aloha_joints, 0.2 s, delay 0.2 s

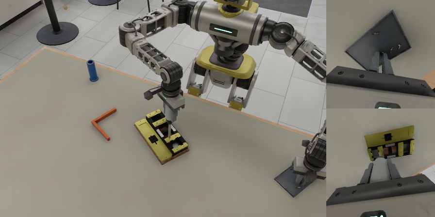R joints 94 20 -90 83 -87 92 -87, 483 -60 956, 0 0 -100, -50 -87 0, 38. L joints 48 69 -63 80 -102 75 -160, 422 474 775, 0 0 -100, -20 98 0, 9. Torso joints 380. Base. Camera 1163 249 1799, -61 -30 -74, -45 89 0
[0.841, 1.213, -1.096, 1.395, -1.773, 1.317, -2.791, 0.09, 1.637, 0.357, -1.564, 1.457, -1.511, 1.608, -1.517, 0.34, 0.380, 0.000, 0.000, 0.000]

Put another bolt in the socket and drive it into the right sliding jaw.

[0.835, 1.213, -1.097, 1.392, -1.770, 1.308, -2.797, 0.00, 1.639, 0.356, -1.562, 1.457, -1.509, 1.610, -1.516, 0.25, 0.380, 0.000, 0.000, 0.000]
